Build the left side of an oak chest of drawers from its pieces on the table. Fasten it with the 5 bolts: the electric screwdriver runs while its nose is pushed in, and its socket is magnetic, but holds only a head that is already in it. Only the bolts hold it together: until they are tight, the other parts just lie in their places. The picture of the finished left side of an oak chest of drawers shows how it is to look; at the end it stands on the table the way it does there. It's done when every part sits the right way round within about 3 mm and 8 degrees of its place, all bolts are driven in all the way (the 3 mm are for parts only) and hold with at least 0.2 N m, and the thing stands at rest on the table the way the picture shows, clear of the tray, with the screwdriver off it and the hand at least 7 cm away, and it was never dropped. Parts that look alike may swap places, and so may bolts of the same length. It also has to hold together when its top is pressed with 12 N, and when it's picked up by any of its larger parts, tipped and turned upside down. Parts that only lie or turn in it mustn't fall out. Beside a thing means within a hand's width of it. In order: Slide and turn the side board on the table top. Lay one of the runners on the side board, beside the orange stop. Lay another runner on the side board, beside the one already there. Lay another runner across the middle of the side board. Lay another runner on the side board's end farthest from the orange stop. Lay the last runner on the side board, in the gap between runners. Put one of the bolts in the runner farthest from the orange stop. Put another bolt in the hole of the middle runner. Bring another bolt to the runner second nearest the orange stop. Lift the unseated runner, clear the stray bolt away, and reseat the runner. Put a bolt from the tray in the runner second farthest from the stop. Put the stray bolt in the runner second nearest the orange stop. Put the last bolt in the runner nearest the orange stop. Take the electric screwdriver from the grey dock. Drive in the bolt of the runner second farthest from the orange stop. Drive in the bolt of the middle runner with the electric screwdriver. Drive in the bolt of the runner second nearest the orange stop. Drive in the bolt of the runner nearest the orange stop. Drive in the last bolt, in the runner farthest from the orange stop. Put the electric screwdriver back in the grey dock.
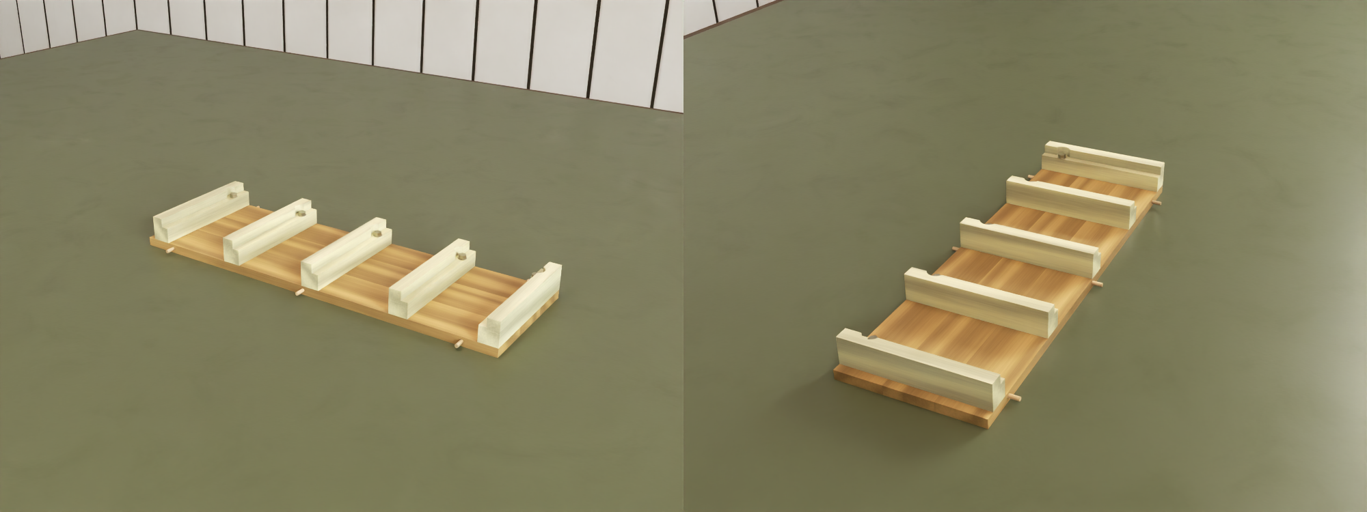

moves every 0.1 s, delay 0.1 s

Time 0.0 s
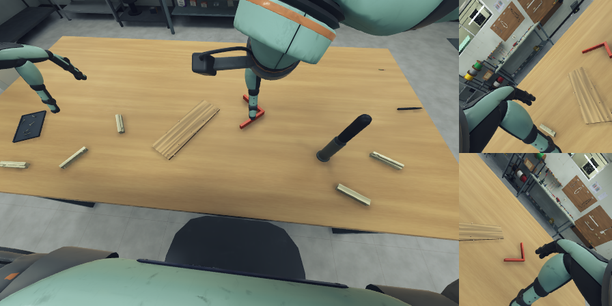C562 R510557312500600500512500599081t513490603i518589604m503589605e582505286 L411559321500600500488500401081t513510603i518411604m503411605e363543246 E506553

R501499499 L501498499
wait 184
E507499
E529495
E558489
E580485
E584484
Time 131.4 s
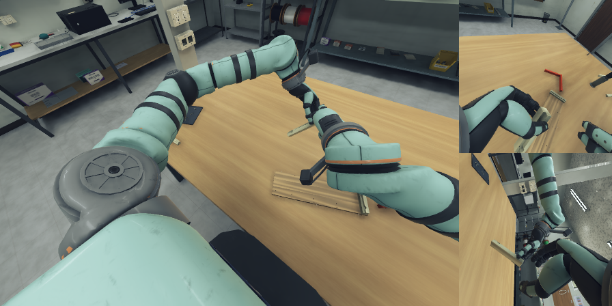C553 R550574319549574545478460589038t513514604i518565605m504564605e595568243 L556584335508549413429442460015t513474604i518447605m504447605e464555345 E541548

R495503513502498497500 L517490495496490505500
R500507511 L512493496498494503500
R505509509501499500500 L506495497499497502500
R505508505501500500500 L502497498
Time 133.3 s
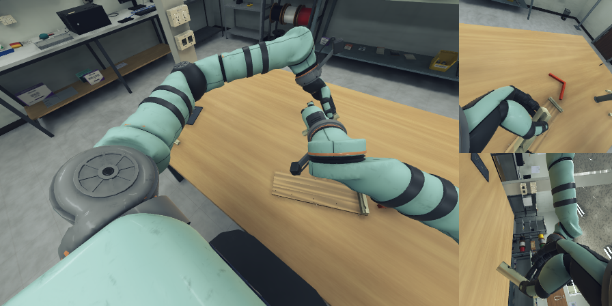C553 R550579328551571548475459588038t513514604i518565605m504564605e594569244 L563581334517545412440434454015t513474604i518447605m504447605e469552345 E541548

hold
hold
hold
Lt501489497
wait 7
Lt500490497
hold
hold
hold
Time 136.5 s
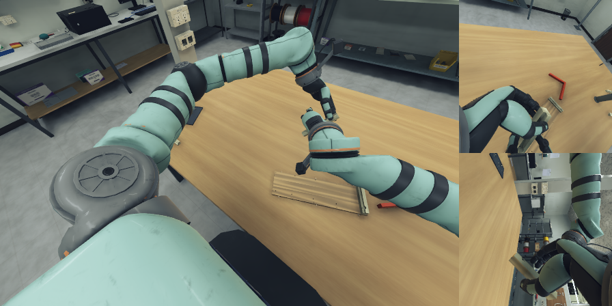C553 R555587332556570545468467589030t513518604i518560605m504561605e595567244 L563581334517545412440434454015t513475604i518447605m504447605e469552345 E541548

Ri500496500m500496500
Rt500503500i500495500
Rt500503500i500495500m500496500
Rt500503500i500495500m500496500
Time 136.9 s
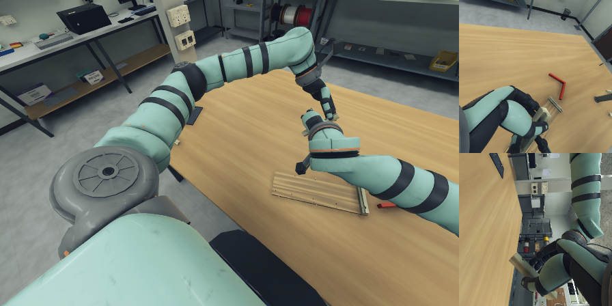C553 R555587332556570545468467589021t513522604i518554605m504556605e595567244 L563581334517545412440434454015t513475604i518447605m504447605e469552345 E541548

Rt500503500i500495500
Rt500504500i500495500m500496500
Ri500495500m500496500
Rt500502500i500498500
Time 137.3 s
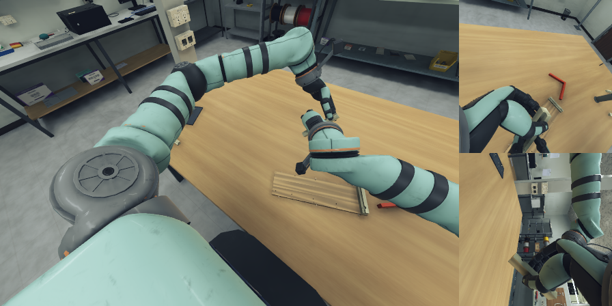C553 R555587332556570545468467589014t513524604i518550606m504552605e595567244 L563581334517545412440434454015t513475604i518447605m504447605e469552345 E541548

Rt500499500i500500499m500496501
Rm500496501
Rm500498500
Rt500506499i500496500m500500499 Lt502490497
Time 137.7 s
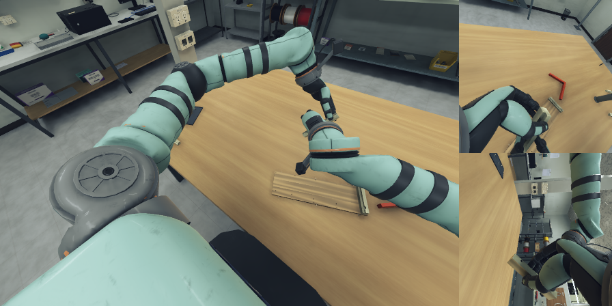C553 R555587332556570545468467589013t513523605i518549605m504549606e595567244 L563581334517545412440434454015t513475604i518447605m504447605e469552345 E541548

Rt501511498i499494499m500499498
Rt501513497i499492498m500498498
Rm500497498 Lt501491498i500505499m500504498
Ri500491497m500496499 Lt500496499i500502499m500502499
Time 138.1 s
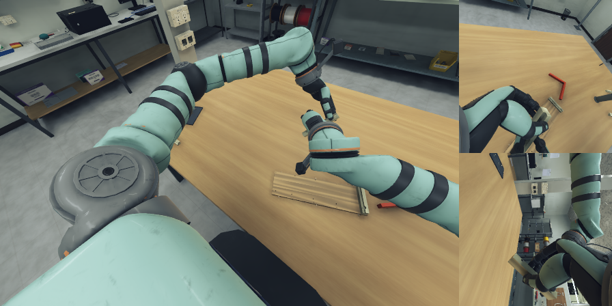C553 R555587332556570545468467589011t513526604i517549606m504550605e595567244 L563581334517545412440434454015t513475604i518447605m504447605e469552345 E541548

Lt500501500i500499500m500499500
Lt500501500
Ri499492497 Lt500502500i500498500m500498500
Lt500502500i500498500m500498500
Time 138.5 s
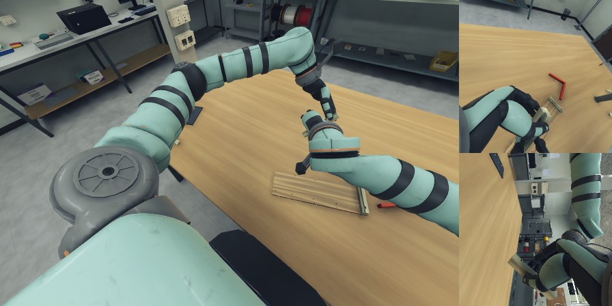C553 R555587332556570545468467589010t513525605i518548605m504549605e595567244 L563581334517545412440434454018t513476605i518446605m504446605e469552345 E541548

Lt500505500i500495500m500495500
Lt500508500i500492500m500492500
hold
Li499495500
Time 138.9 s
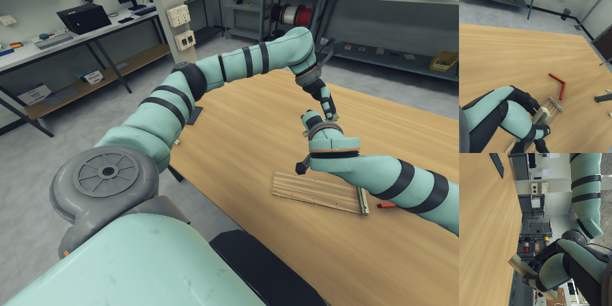C553 R555587332556570545468467589010t513525605i517548605m504549605e595567244 L563581334517545412440434454030t513482605i518440605m504439605e469552345 E541548

hold
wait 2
L500498500
L499496502
L498494507
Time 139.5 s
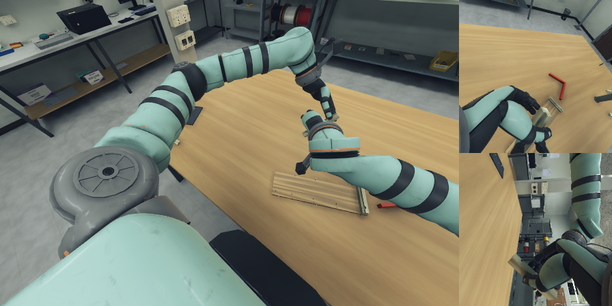C553 R555587332556570545468467589010t513525605i517548605m504549605e595567244 L563581334517545412440434454036t513485605i517437605m504437605e469552345 E541548

L497492512
L496491515
L496490515
L497491511
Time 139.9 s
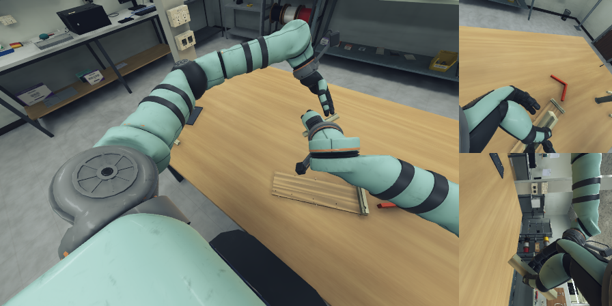C553 R555587332556570545468467589010t513525605i517548605m504549605e595567244 L562578340517545412440434455036t513485605i517436605m504437605e469551345 E541548

L498493506
L499496502
hold
hold
